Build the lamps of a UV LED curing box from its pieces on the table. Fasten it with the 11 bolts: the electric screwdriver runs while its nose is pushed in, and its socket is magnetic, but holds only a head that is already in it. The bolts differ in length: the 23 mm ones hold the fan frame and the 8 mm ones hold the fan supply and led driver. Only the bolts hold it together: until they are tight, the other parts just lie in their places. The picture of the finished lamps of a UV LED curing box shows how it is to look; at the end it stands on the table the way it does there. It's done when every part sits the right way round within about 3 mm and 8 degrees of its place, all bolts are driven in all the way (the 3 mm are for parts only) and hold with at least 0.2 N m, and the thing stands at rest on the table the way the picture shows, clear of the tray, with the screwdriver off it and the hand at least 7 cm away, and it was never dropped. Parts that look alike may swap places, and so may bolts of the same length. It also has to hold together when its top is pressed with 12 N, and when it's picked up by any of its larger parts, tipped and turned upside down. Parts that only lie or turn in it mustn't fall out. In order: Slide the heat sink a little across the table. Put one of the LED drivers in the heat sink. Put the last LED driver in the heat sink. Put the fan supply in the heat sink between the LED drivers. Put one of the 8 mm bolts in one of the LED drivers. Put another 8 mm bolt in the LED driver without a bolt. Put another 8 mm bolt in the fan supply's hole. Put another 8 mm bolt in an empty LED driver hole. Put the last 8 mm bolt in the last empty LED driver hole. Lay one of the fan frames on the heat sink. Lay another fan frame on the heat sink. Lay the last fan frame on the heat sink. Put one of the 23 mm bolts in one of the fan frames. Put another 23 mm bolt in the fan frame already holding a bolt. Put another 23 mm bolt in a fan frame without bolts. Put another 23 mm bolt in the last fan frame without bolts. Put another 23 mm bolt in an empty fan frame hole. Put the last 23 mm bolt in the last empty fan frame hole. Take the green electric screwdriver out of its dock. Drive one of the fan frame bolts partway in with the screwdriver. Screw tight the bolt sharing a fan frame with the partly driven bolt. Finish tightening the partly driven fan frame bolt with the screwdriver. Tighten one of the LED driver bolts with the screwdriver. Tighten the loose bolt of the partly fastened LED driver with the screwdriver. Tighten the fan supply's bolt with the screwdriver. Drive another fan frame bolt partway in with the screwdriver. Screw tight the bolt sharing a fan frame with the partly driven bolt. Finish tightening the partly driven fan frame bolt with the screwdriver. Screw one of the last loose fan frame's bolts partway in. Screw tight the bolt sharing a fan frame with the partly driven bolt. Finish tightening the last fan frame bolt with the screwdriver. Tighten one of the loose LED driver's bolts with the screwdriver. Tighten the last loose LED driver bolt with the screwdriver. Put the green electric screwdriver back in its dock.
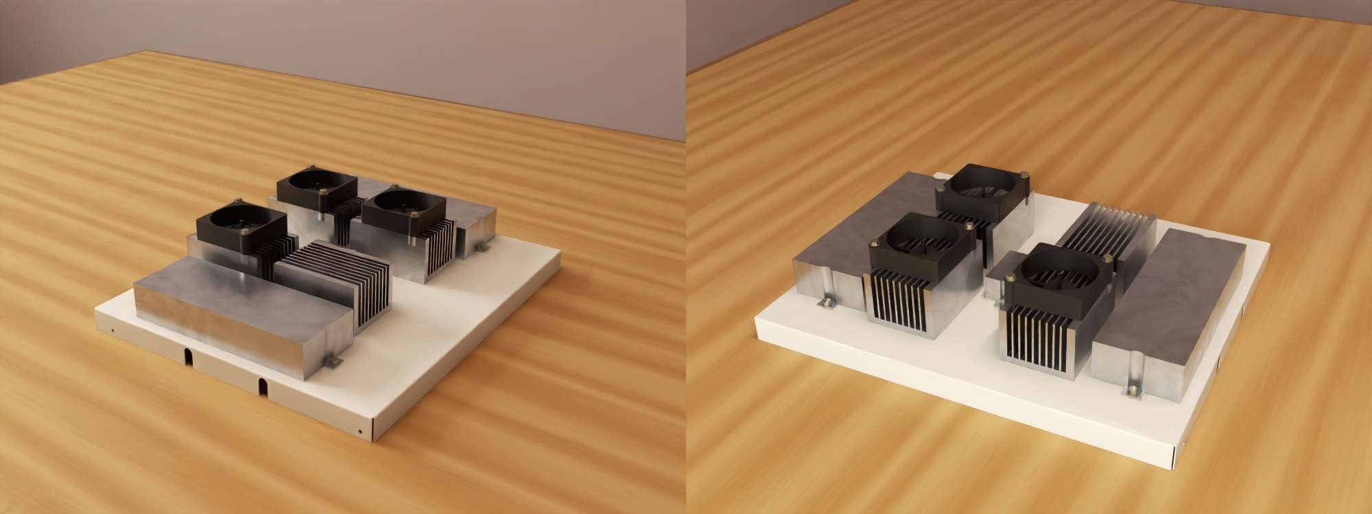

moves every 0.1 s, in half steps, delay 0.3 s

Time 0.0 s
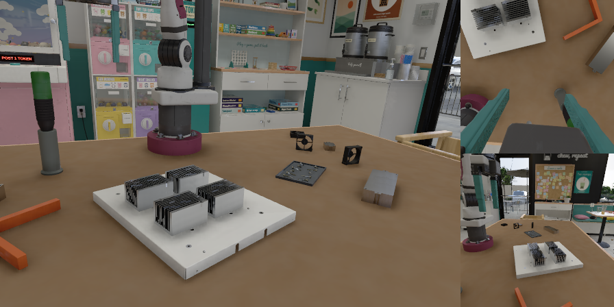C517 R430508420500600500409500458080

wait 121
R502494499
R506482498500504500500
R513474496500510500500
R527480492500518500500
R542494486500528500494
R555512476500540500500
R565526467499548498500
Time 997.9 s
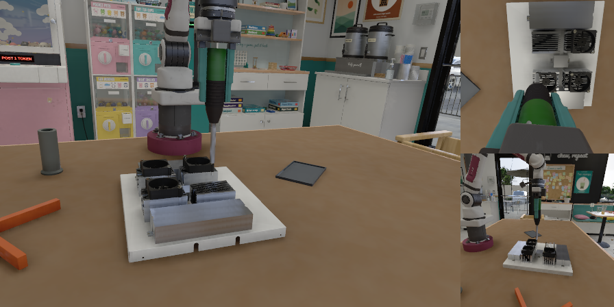C517 R493523408501600500403501477037

hold
hold
R498508501
hold
hold
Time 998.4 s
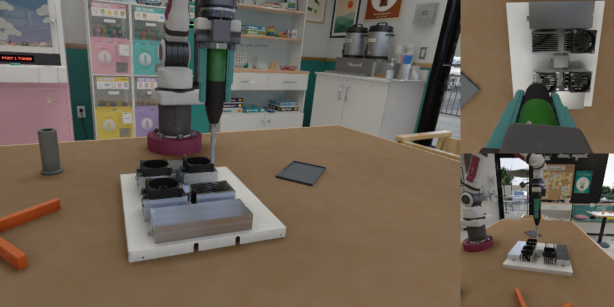C517 R493523408500600500403500477037

R499508498
hold
hold
R498508501
hold
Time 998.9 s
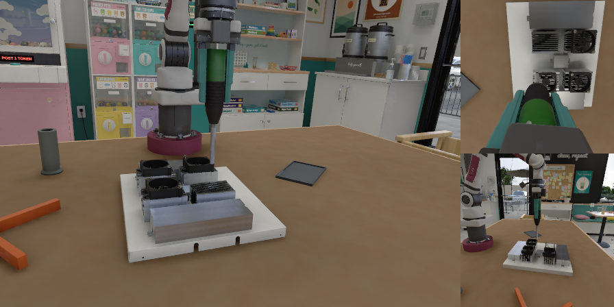C517 R493523408500600500403500477037

hold
hold
hold
hold
hold
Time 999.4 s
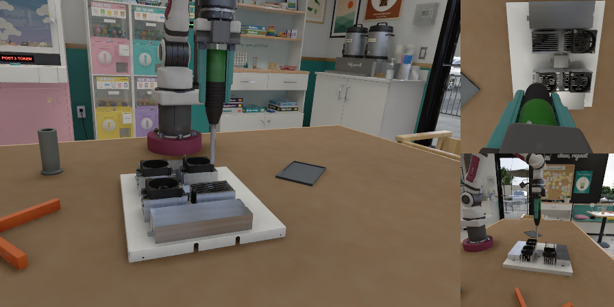C517 R493524408500600500403501477037

hold
hold
hold
hold
hold
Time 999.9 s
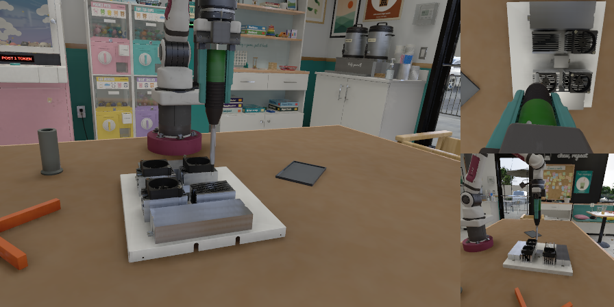C517 R493524408500600500403501476037

hold
hold
hold
hold
hold
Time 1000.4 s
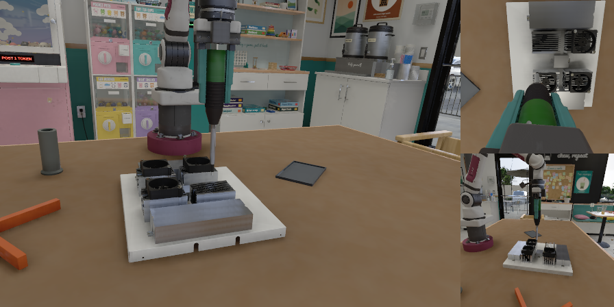C517 R493524408501600500403501477037

hold
hold
hold
hold
hold
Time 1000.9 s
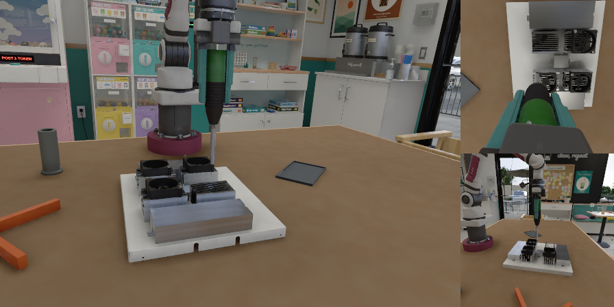C517 R493524408500600500403501477037

hold
hold
hold
hold
hold
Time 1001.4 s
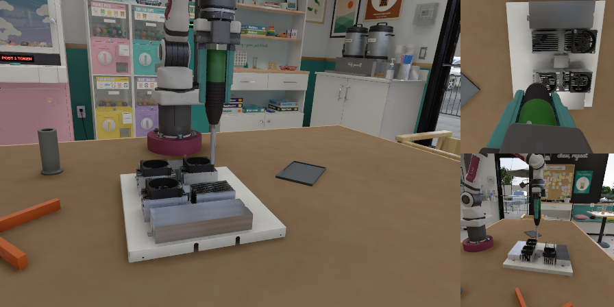C517 R493524408501600500403501477037

hold
hold
hold
hold
hold
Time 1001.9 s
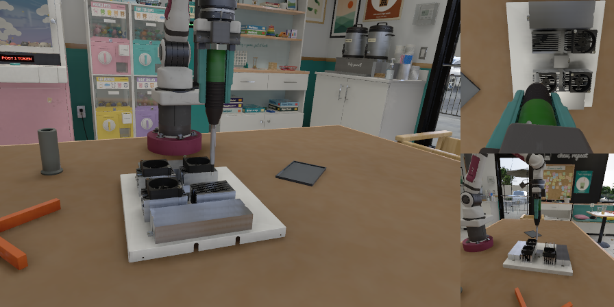C517 R493524408501600500403501477037

hold
hold
hold
hold
hold
